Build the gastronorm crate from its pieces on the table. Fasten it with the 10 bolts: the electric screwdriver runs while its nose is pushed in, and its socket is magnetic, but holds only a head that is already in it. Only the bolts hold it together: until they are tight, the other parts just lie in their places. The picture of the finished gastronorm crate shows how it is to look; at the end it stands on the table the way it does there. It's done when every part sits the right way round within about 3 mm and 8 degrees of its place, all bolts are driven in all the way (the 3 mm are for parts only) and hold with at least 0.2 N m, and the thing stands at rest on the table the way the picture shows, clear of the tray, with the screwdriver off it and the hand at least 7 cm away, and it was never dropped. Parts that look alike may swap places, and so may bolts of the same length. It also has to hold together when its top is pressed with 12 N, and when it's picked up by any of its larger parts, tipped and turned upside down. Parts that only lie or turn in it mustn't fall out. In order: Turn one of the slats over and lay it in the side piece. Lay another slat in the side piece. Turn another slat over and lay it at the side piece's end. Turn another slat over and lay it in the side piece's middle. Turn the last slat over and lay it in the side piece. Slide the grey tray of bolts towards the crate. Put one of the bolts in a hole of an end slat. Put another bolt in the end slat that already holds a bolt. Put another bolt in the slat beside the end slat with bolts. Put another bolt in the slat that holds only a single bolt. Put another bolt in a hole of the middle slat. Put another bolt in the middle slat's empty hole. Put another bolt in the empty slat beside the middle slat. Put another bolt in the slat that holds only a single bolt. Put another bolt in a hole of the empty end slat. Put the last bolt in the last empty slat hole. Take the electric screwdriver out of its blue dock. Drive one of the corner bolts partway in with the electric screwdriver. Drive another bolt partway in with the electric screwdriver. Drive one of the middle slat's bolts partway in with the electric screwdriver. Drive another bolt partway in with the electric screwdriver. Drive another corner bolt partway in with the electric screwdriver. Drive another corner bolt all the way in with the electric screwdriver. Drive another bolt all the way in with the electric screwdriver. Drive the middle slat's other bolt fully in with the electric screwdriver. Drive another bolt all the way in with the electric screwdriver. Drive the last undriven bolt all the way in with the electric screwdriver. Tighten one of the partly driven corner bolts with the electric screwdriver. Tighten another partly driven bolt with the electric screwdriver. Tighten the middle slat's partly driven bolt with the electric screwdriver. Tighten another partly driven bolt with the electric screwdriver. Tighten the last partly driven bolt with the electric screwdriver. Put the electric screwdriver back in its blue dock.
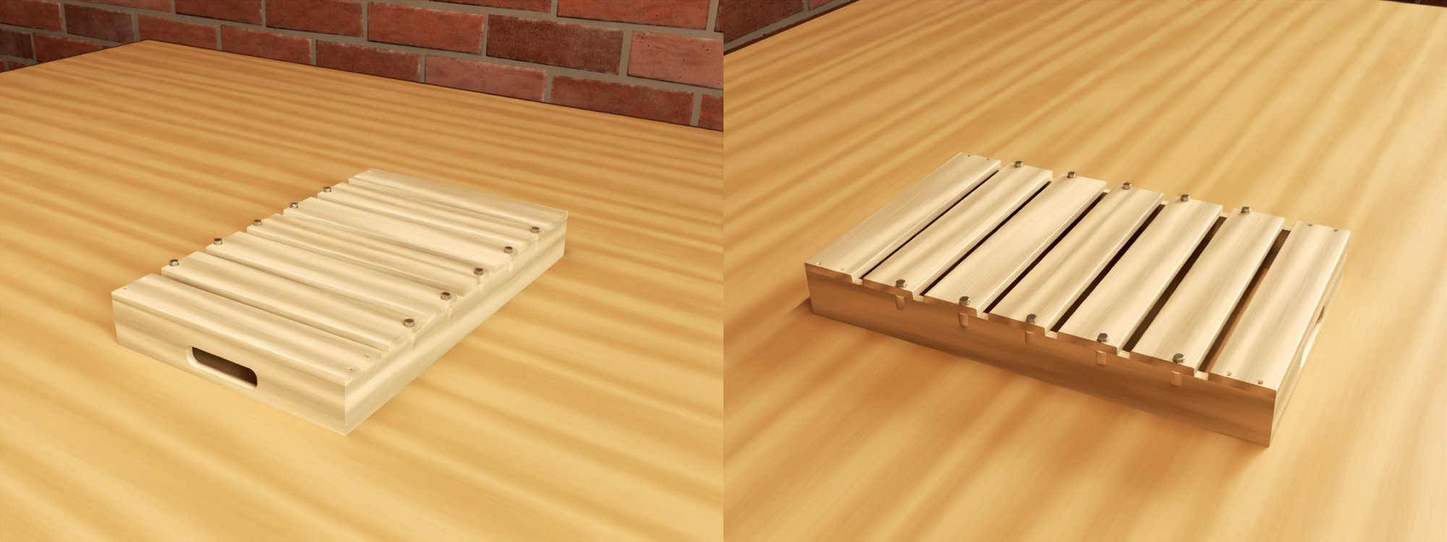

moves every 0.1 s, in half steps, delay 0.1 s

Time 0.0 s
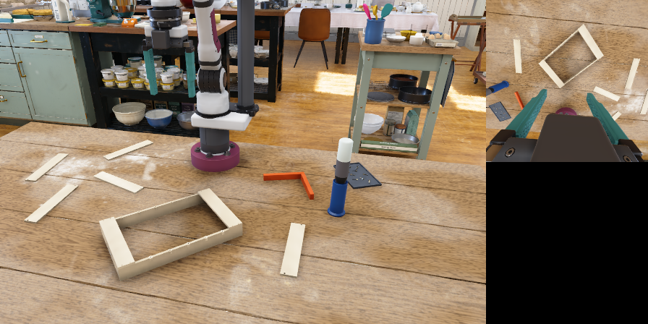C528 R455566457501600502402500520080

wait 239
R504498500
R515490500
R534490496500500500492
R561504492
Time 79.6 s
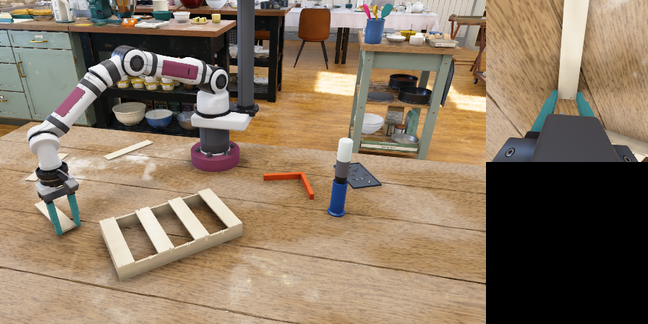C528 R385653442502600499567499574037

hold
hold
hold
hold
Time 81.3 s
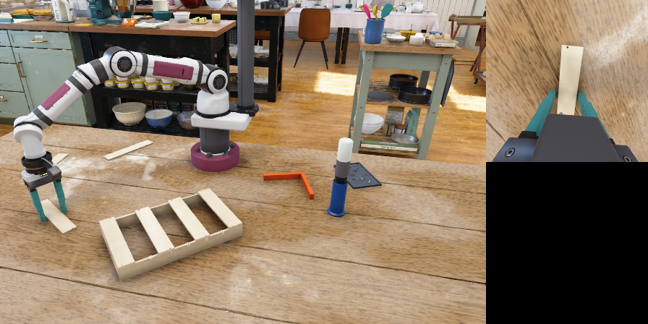C528 R369654457502600499567499574046

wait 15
R500500500500500500482
hold
hold
hold
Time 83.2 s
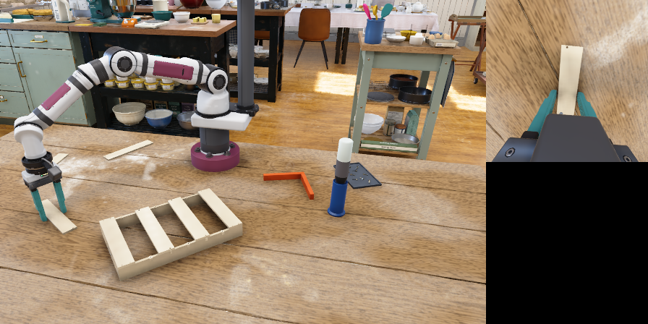C528 R369654457502600499567499574037

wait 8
R500496500
R503482499
R508466497
R531450486500504500500
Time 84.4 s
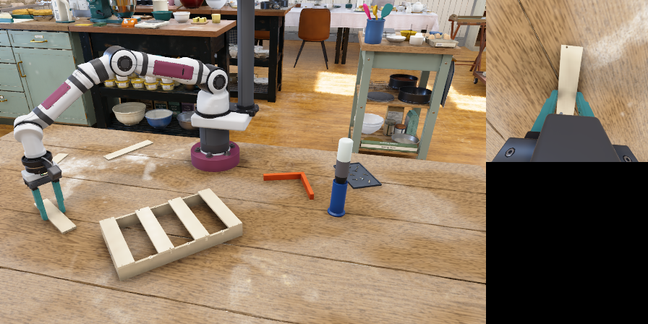C528 R369652457502600499567499574036

R557444475500510500500
R581448463500512500500
R592458457501512498500
R600468453501512498500
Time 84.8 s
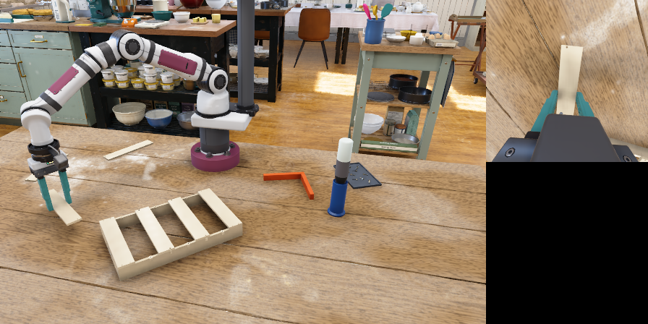C528 R379642453501600499571501571036

R603476452501512498500
R603482450499512497500
R601486450500512496500
R604492449499512497500
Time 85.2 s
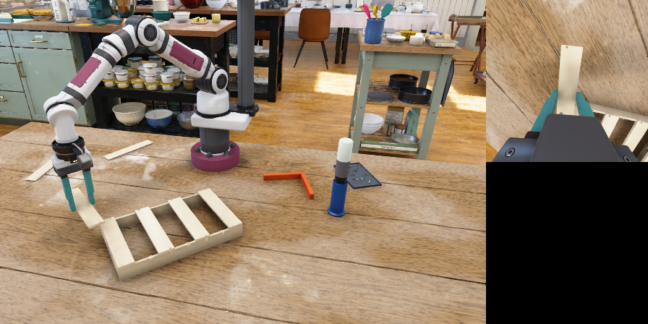C528 R399636443500600499576500564036

R605500447501512498500
R601506450499512497500
R594510458499512497500
R578518466498510499500
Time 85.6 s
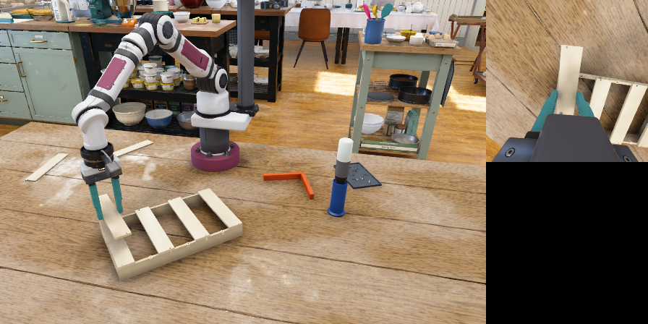C528 R420636432501600500582499558036

R558524473498508499500
R534528483
R514526492
R503518497
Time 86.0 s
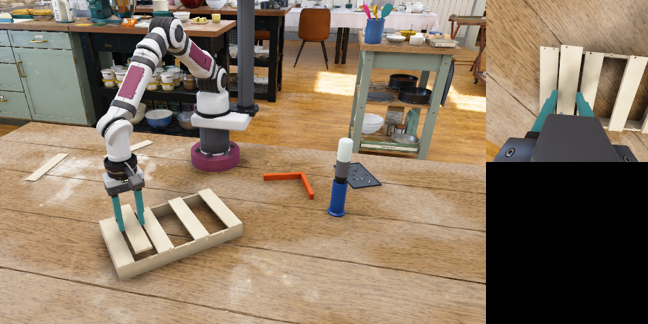C528 R432640426501600499585500553036

R501512498
R500508500
hold
hold
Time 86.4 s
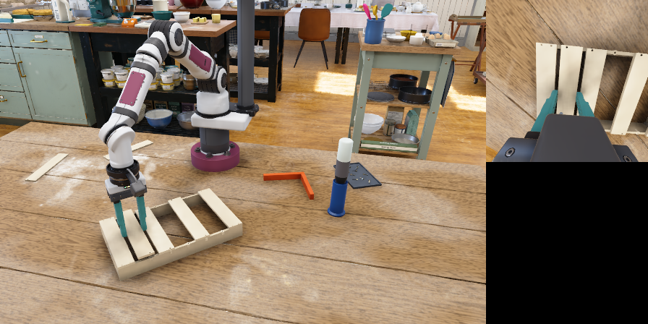C528 R433643426501600499585499553036

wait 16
R502502501
hold
R500502500502500501514
R500502500502500501507
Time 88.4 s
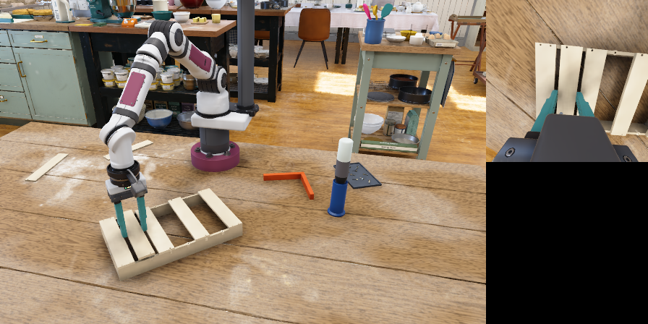C528 R433644426501600499585500553036

R500502500500500500500
R500500500
hold
hold
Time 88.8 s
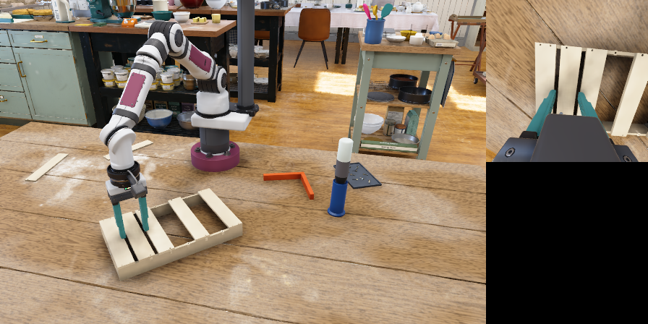C528 R433644426501600499585499553043

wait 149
R499494502
R498482506500502500500
R490472520500510500504
R478470550500522500500
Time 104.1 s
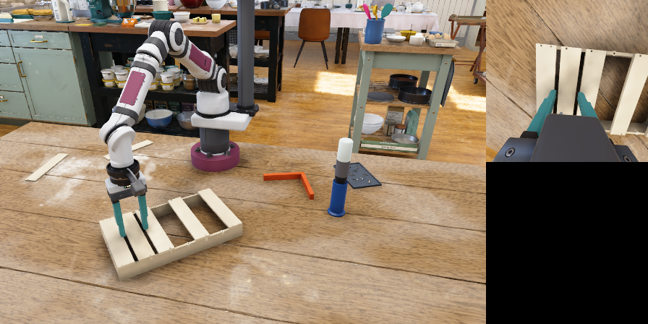C528 R432642427501600499585500552043

R466474575500532500500
R455478592501536498500
R452484599503534499500
R452488606503532499500
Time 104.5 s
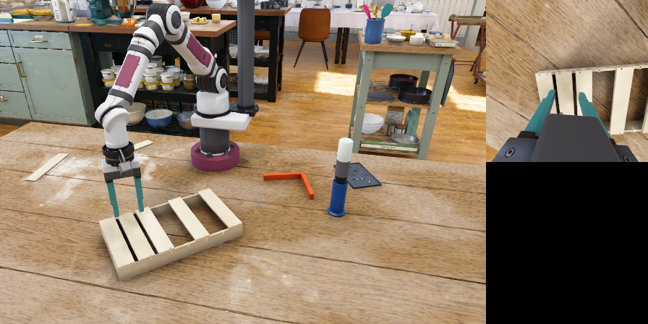C528 R426637439501600498594500535047

R454494606502530501500
R455496605504530501503
R454498600504528501500
R452500599504528500500
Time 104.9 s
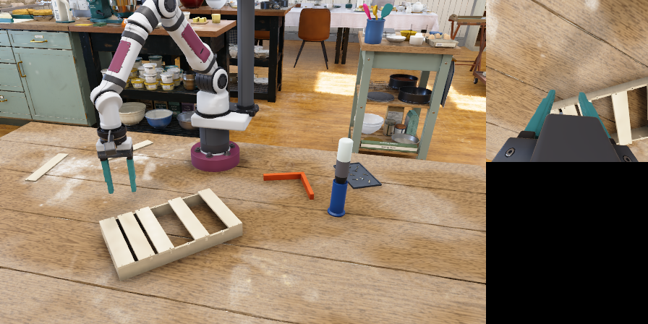C528 R415635460501600497599499513047

R450500599503528499496
R451502603502528501500
R453504604504526501500
R453506602504526501500
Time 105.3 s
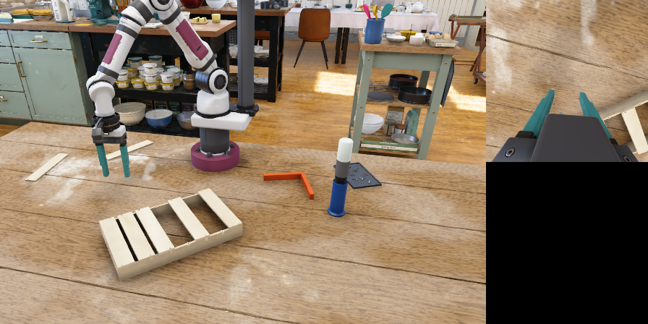C528 R405635480501600497600499493046

R452506599504528501500
R453508602504528501500
R453508604504528501500
R453508604502528501500
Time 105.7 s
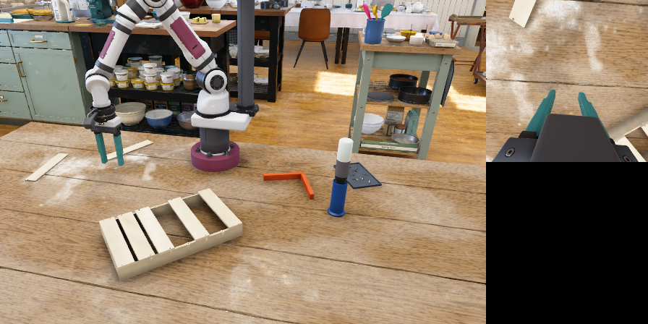C528 R395636501501600497597499474046

R453510602502530501500
R451514603504530501500
R452518601504530501500
R454522596504532501500
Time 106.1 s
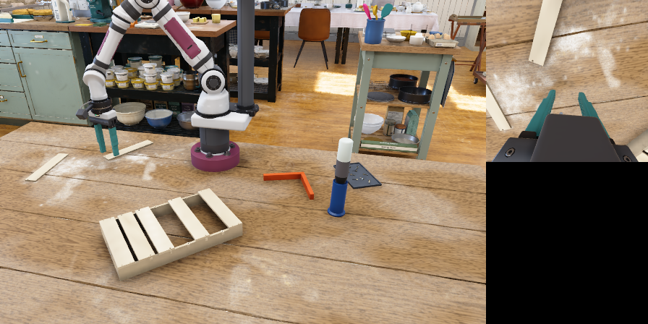C528 R385638522500600497589498455046

R461524583504532501500
R471528564504526501500
R479526541504518501500
R487522523
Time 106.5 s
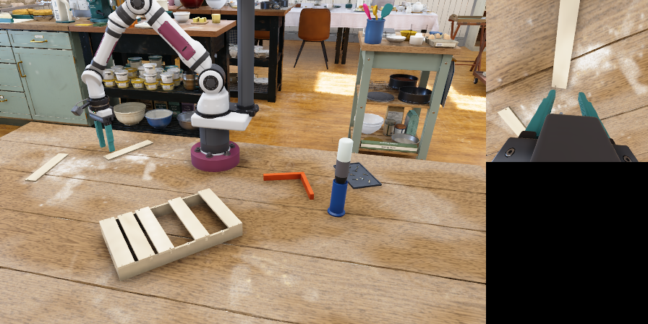C528 R376643539500600497578498437046

R493516512
hold
R500502500500500500500
hold
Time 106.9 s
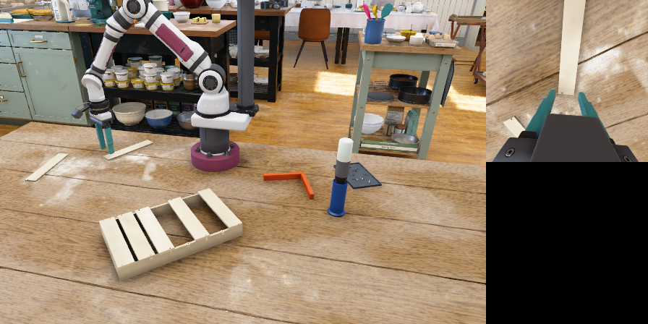C528 R375647542500600498575499434046

hold
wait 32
R500502500
R498514499
R496526499
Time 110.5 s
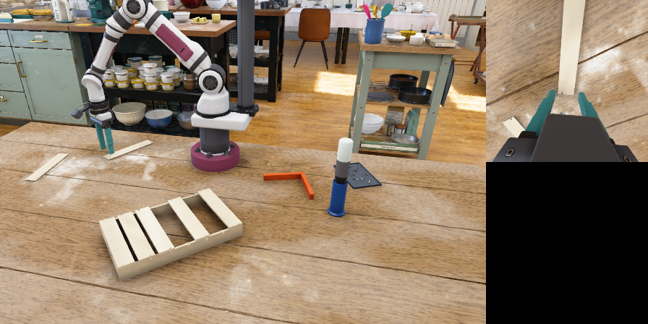C528 R375647542500600498575499434046

R497530497
R498524499
R498518499
R497512501
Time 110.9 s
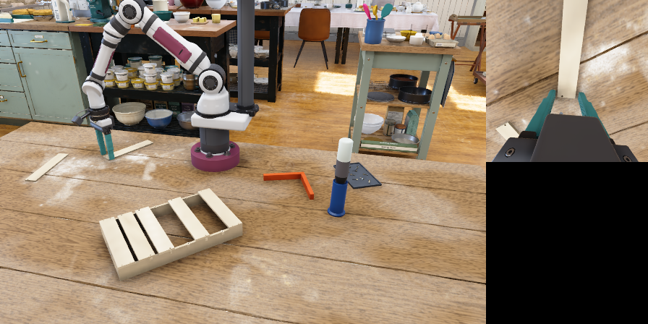C528 R374653542500600498575499434046

hold
R500502500
hold
hold
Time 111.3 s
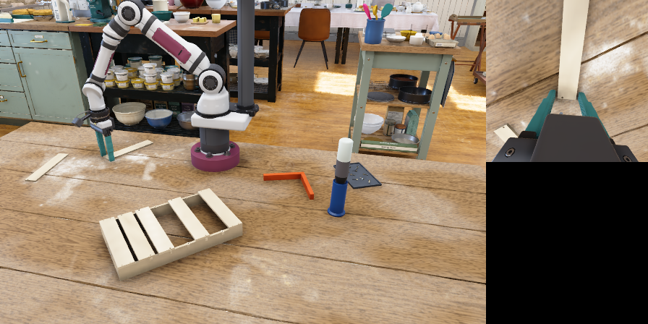C528 R374654541500600498575499434046

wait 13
R500500500500500500489
hold
hold
hold
R500496500500500500496
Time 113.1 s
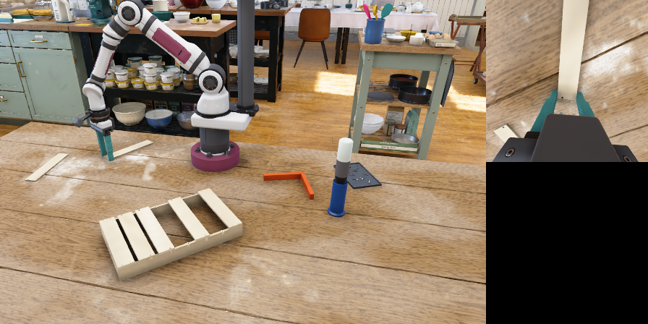C528 R374654541500600498575499434037

R500482500
R503464499497500501500
R507442492488494502500
R513428484478488502500
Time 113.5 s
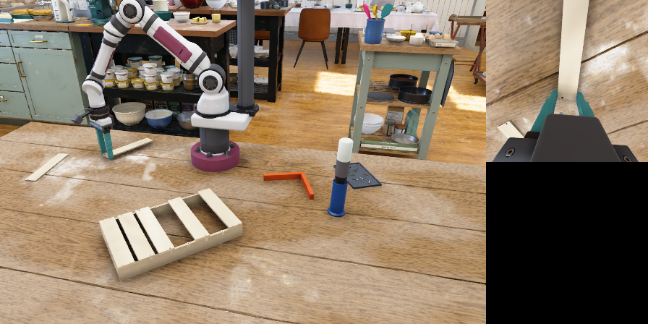C528 R374650541499600498575499434037

R522424470468484500500
R531426460460482499500
R537430450454480501500
R541434441452478502500
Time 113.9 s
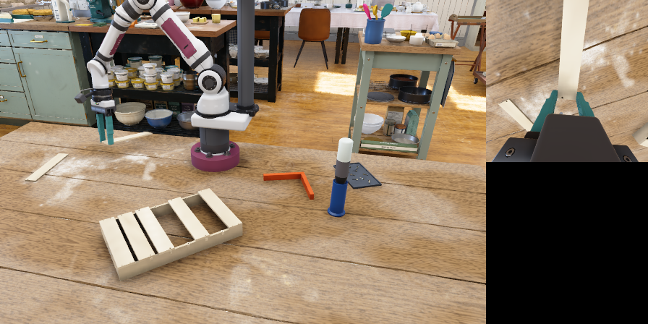C528 R378634535498597478582488443037

R545440434452476502500
R549444429450476502500
R552448428450476502500
R554450429450474502500
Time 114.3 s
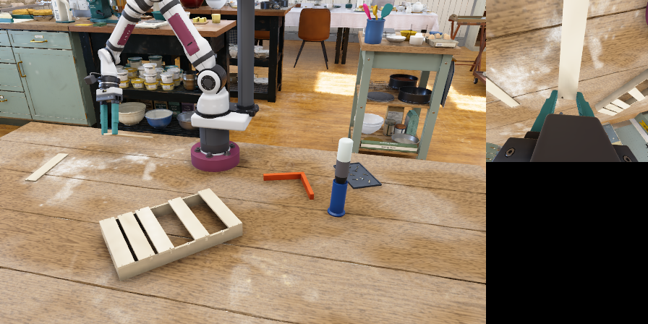C528 R388620522501585447590476463037

R556454428447474503500
R557458426447476503500
R558462424447476503500
R559466427447474503500
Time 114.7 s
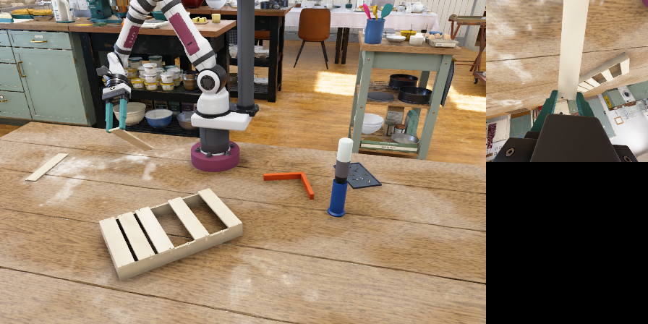C528 R400609508510562422595470488037

R559470427445474502500
R558474424445474502500
R556478423445474502500
R555482425445474504500
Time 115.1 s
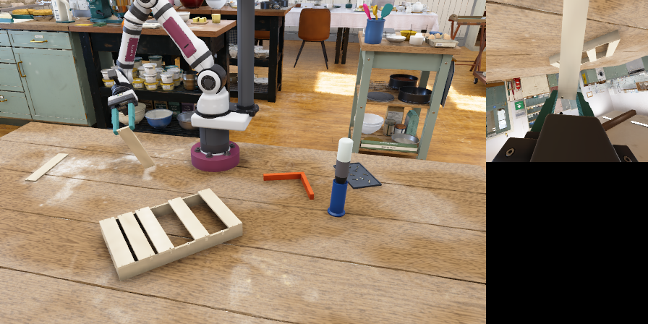C528 R412602493524531408595474516037

R556486429445474504500
R554492433445474504500
R547500441445476502500
R537510454452478502500
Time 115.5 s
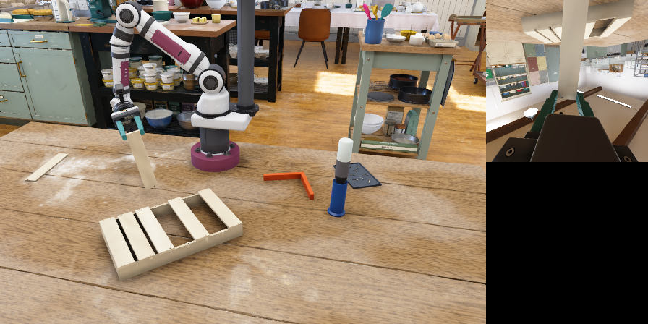C528 R424598479541497409590488541037

R525522469465484501500
R512528485480492501500
R495526513
R476520540501500503500
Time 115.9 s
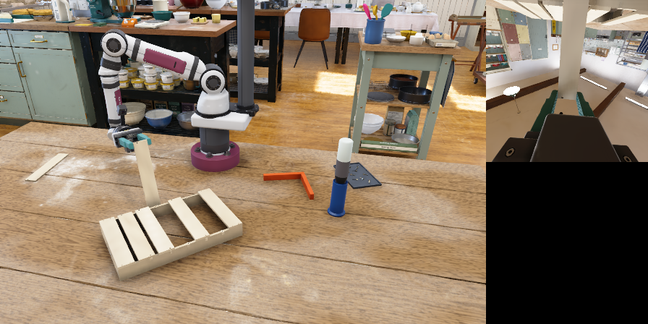C528 R429601473551474418585502553037

R460518564510500506500
R450522577521500513500
R448530578536500523500
R452536573550498532500
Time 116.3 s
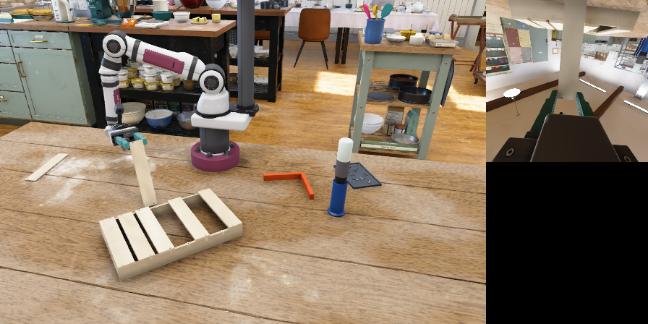C528 R422606485552482417585502552037

R458540567559498536500
R463542561560500539500
R468544550562500539500
R472546543562500539500
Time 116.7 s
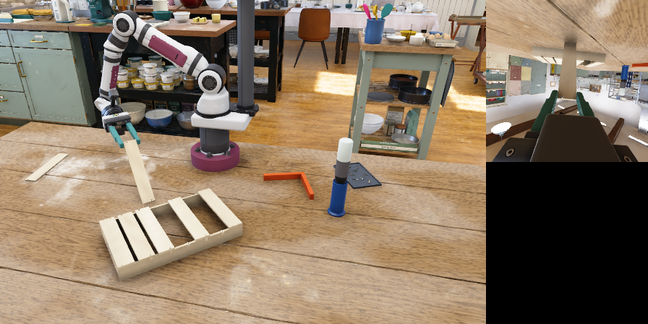C528 R414614498552525418584502554037

R475546535562500539500
R479546532560500539500
R479550531560500539500
R482552529561500537500
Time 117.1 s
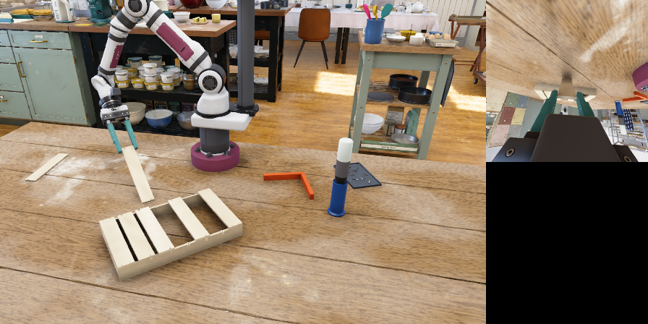C528 R410626505539569439584501555037

R483554526559500536500
R484556524556500537507
R486558520550500532505
R490554515543500528500
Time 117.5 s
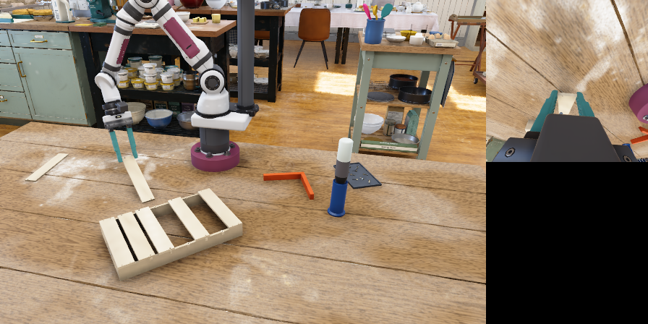C528 R407639510518595473584499555037

R494548510532500521500
R496540505521500517500
R497528501512500509500
R498518499
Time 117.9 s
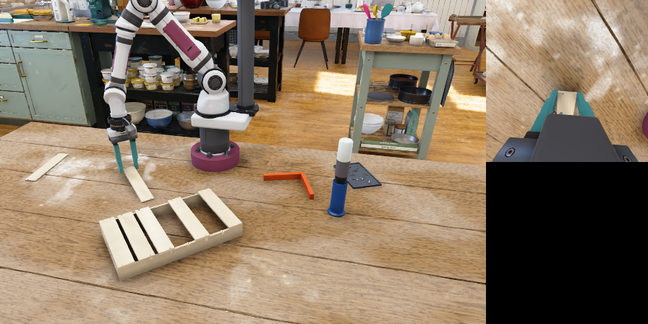C528 R405650513503600497584499554037

R499512502
R499512502500500500514
R500506500500500500509
R500502500
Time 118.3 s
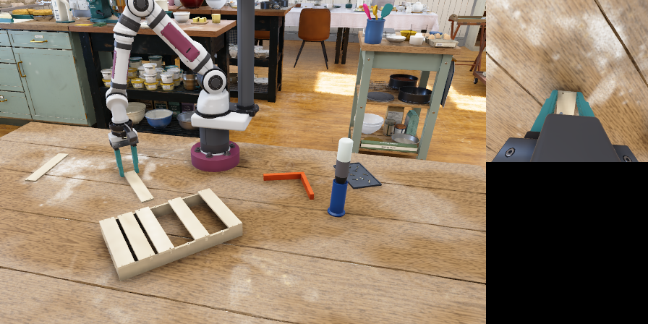C528 R405654513502600499584499554042

R500500500
R501500496
R510498485
R521498468
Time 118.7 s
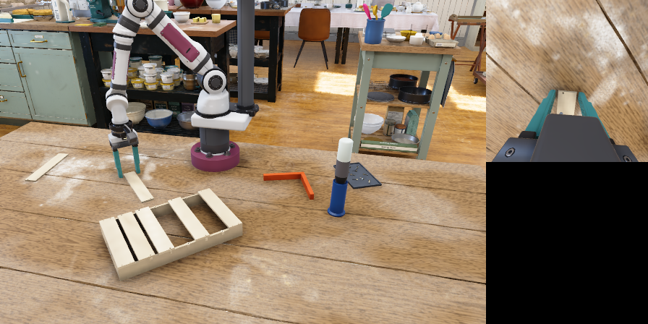C528 R405654513502600499584499554046

R534496447
R542496433
R541498434
R537500444
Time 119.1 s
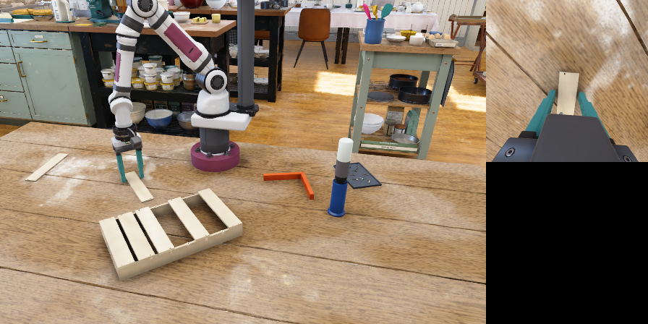C528 R411653503501600500584499554046

R527502459
R517502472
hold
hold
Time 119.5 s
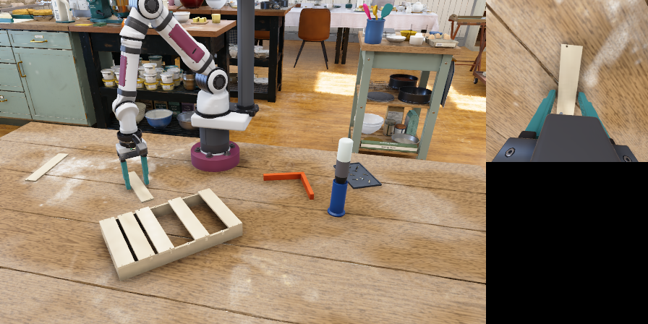C528 R417653494501600500584499554046

hold
hold
hold
hold
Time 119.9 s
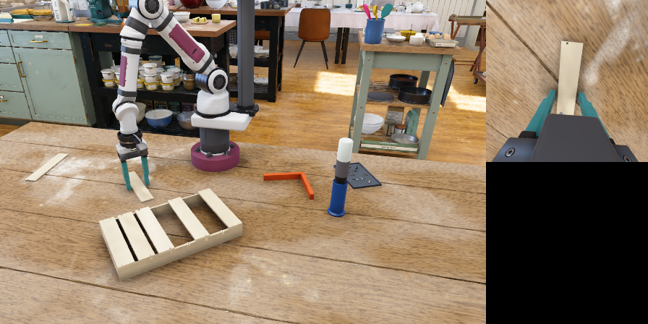C528 R417653494502600499584499554046

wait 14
R500500500500500500482
hold
hold
hold
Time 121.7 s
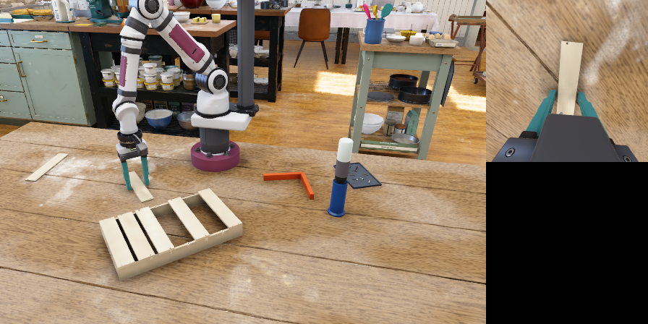C528 R417653494502600499584499554038

hold
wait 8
R501494498
R503480497
R510464487
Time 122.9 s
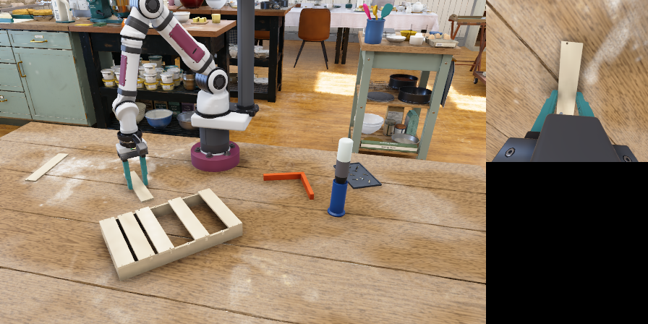C528 R417652494502600499584499554036

R524452466
R537448444
R546454426
R552464413499502497500
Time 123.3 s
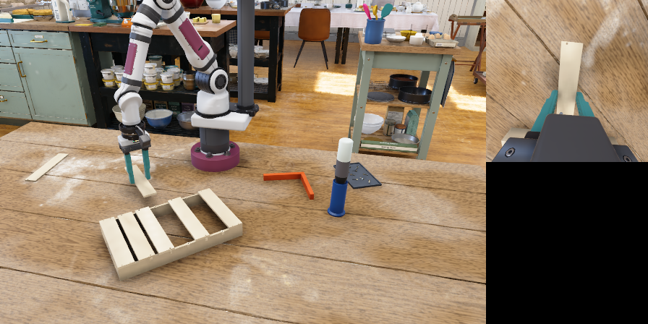C528 R422643486501600500584500554036

R556474408
R558480407
R561486406
R561492404496502499500
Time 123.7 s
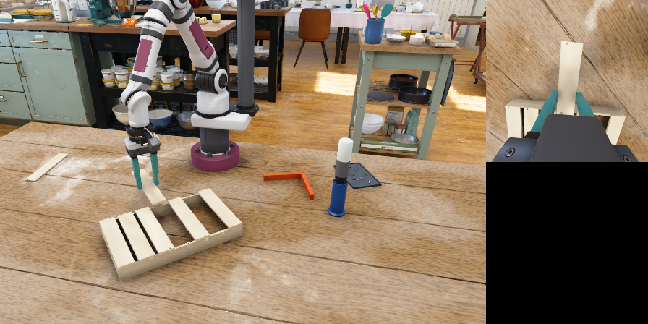C528 R434637467501600500584499554036

R561494404
R561498406
R560504408
R552512417
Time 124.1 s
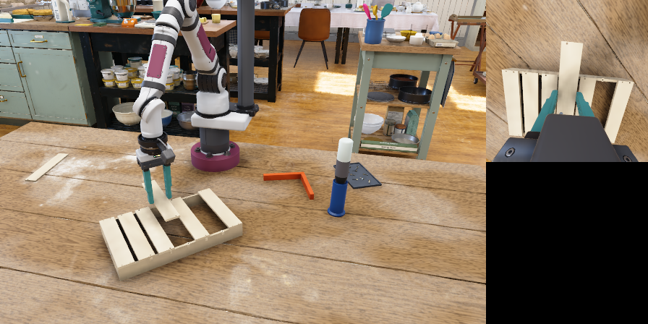C528 R446636448500600500585500553036

R540520436
R527524459
R513524479
R503522493
